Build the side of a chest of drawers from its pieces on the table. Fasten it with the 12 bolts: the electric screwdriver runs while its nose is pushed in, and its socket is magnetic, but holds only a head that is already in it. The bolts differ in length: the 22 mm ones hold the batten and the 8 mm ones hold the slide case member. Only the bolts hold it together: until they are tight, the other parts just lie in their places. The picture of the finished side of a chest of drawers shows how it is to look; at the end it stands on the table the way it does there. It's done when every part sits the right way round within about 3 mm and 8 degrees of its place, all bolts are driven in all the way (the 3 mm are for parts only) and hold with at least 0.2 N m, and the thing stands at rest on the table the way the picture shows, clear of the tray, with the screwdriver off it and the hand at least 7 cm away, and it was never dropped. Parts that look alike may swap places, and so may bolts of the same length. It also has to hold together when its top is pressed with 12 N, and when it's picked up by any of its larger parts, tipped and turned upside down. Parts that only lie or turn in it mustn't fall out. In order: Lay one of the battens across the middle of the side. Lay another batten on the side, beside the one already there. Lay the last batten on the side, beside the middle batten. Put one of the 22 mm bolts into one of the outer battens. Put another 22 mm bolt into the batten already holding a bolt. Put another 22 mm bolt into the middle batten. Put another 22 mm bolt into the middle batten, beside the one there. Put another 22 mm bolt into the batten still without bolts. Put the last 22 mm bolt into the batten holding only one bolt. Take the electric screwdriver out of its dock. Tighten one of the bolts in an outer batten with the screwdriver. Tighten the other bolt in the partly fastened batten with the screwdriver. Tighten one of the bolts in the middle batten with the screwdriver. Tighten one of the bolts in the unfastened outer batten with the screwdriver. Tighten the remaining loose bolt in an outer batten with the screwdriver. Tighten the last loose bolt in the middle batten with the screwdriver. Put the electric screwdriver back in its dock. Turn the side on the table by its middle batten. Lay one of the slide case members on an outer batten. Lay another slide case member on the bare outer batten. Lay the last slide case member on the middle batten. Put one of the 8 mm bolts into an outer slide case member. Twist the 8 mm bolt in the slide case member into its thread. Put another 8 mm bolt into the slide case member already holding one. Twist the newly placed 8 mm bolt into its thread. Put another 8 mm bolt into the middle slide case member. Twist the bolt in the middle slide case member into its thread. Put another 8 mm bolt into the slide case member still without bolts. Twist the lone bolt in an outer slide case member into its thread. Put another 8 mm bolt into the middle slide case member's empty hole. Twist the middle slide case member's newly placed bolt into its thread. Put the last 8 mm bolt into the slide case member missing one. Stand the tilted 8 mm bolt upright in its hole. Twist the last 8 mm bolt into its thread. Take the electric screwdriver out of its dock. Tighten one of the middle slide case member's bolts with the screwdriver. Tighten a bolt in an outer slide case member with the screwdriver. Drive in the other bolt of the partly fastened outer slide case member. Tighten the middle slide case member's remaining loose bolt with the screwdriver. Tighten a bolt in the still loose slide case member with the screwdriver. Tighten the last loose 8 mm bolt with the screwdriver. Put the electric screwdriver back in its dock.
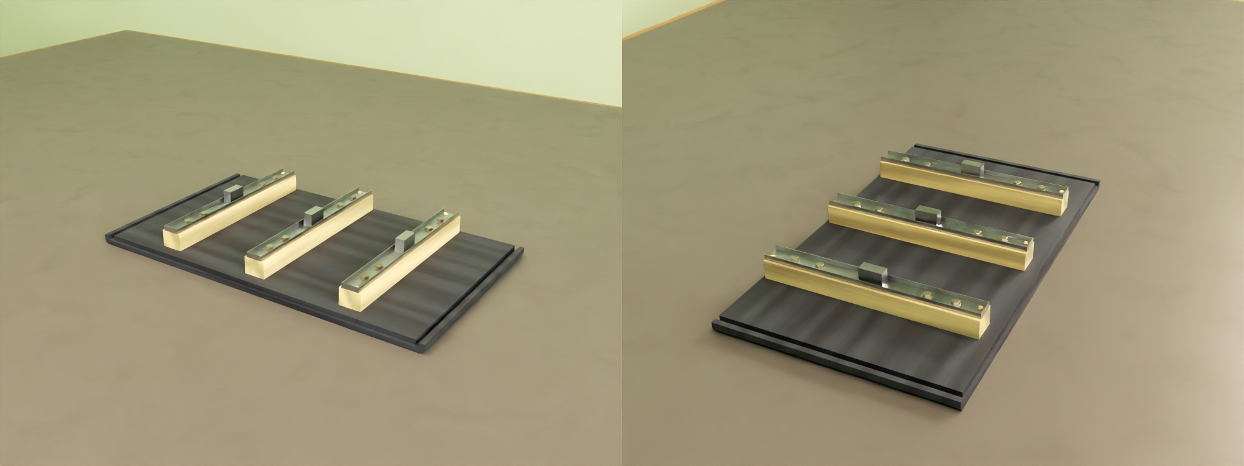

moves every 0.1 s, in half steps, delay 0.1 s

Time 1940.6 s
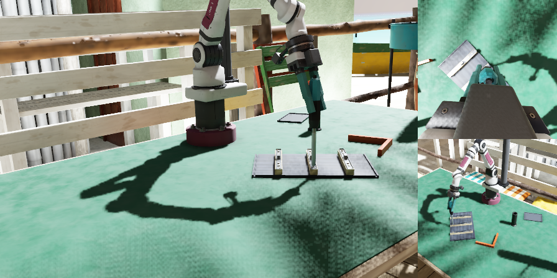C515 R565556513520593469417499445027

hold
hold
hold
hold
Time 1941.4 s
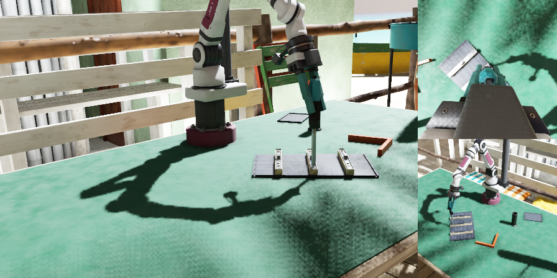C515 R565557514520593469417499444027

R500510502
hold
hold
R500508502
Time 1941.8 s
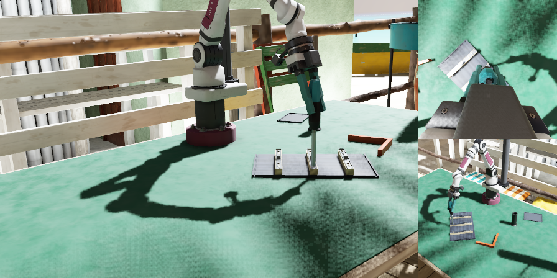C515 R565557514520593468417499444027

hold
hold
hold
R500508502
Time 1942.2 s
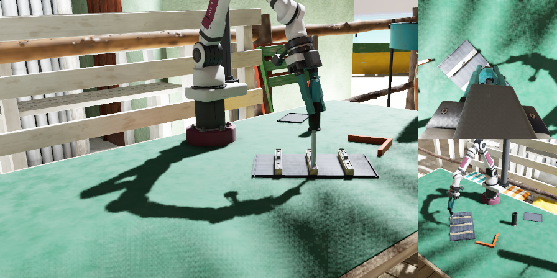C515 R565557514520593468417499444027

hold
R500508500
hold
hold
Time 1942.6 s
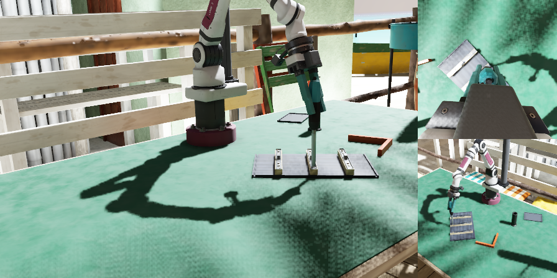C515 R565557513520593469417499444027

R500508502
hold
hold
R500508502
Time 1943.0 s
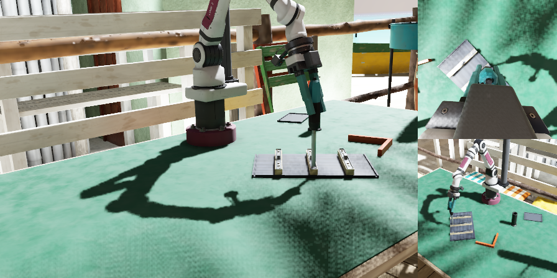C515 R565558514520593469417499444027

hold
hold
hold
hold
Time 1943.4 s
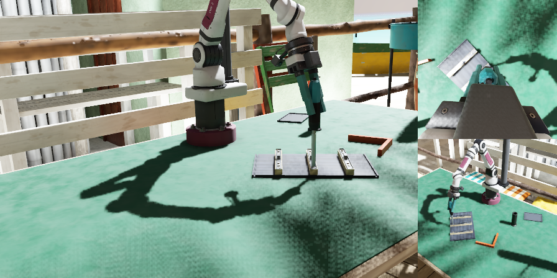C515 R565558514520593469417499444027

hold
R500508502
hold
hold
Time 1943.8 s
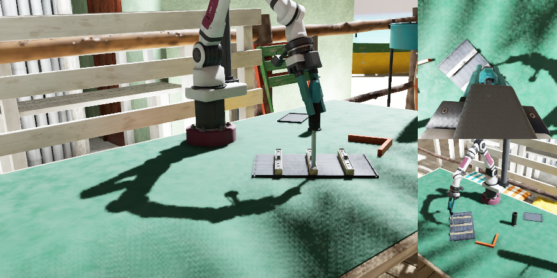C515 R565558514520593469417499444027

hold
hold
hold
hold
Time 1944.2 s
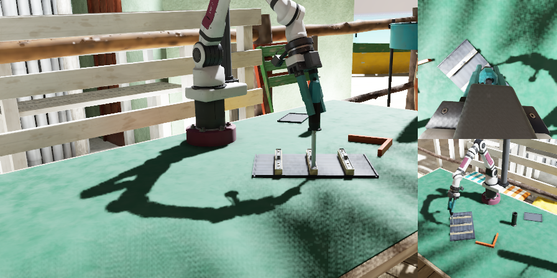C515 R565558514520593469417499444027

hold
hold
hold
hold
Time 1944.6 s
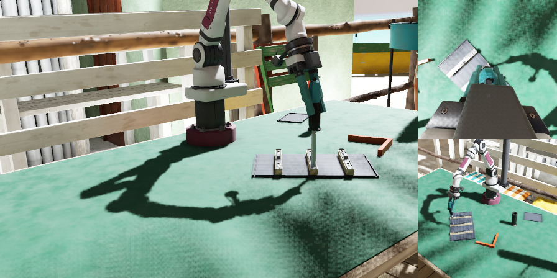C515 R565558514520593469417499444027

hold
hold
hold
hold
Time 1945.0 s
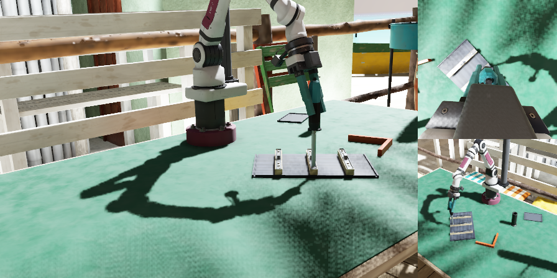C515 R565558514520593469417499444027

hold
hold
hold
hold
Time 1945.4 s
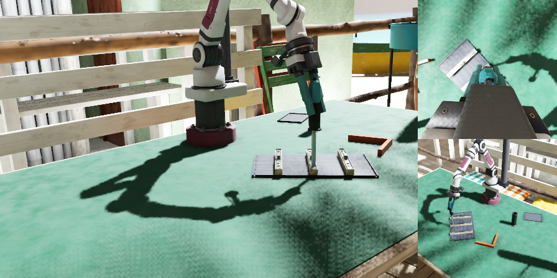C515 R565558514520593469417499444027

hold
hold
hold
R500504498504500500500
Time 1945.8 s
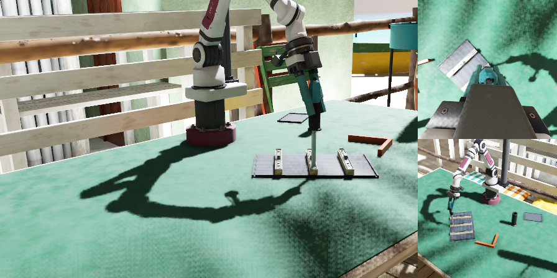C515 R565558514520593469417499444027

R499498492508500499500
R496500484514502499500
R495506476518500496500
R497508468520500496500
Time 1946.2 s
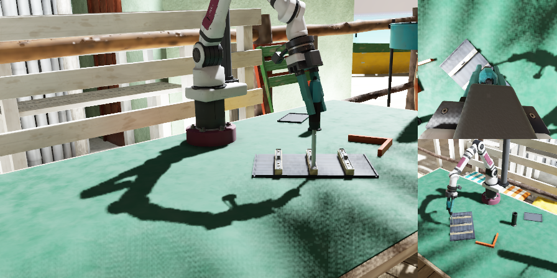C515 R565557512520594474417503445027

R496510460524500497500
R496512458524502495500
R496514460523502493500
R498516462519500494500
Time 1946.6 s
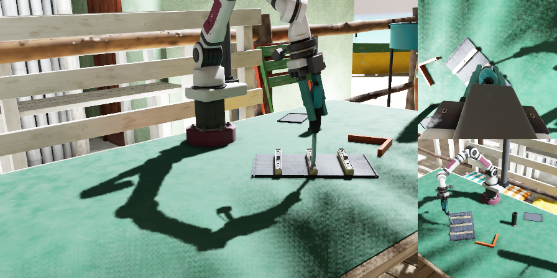C515 R563559504523597498417518447027

R498514466515500494500
R501512472510502495500
R500508478504502496500
R500506484500502496500
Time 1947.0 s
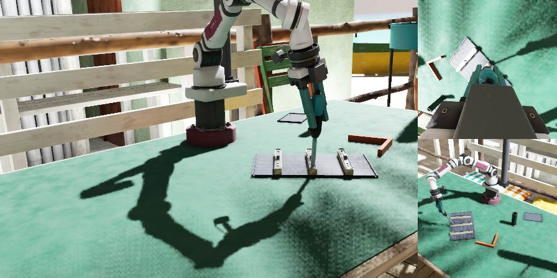C515 R563561499524596514417528451027

hold
R503502492
hold
hold
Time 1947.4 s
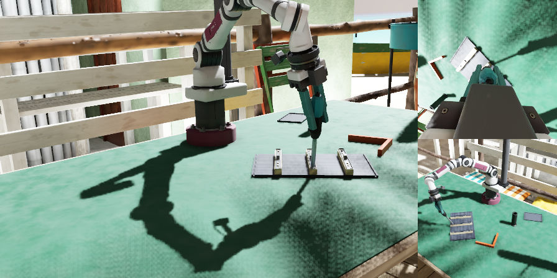C515 R562561498525596516417529452027

hold
hold
hold
hold
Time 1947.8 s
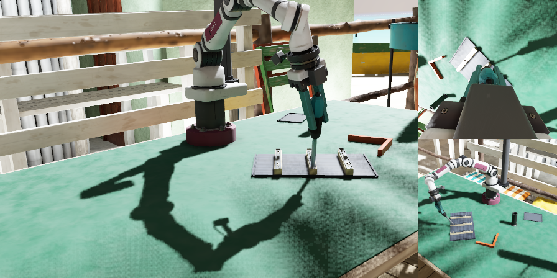C515 R562561498525596516417529452027

hold
hold
hold
hold
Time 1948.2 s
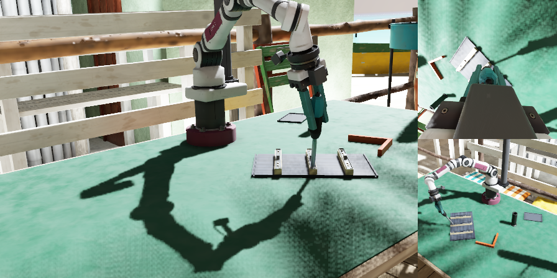C515 R562561498525596516417529452027

hold
hold
hold
hold
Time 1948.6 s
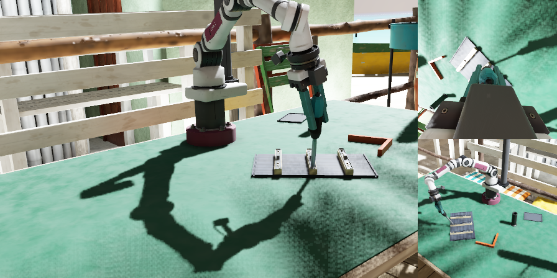C515 R562561498525596516417529452027

hold
hold
hold
hold
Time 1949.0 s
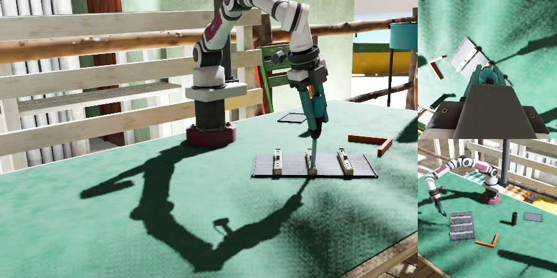C515 R562561498525596516417529452027

hold
hold
hold
hold
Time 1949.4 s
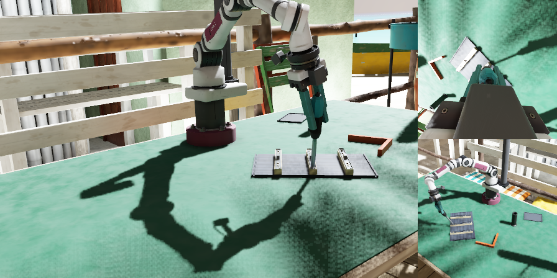C515 R562561498525596516417529452027

hold
hold
hold
hold
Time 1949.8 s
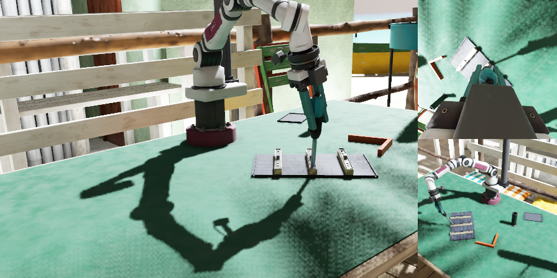C515 R562561498525596516417529452027

hold
hold
hold
hold
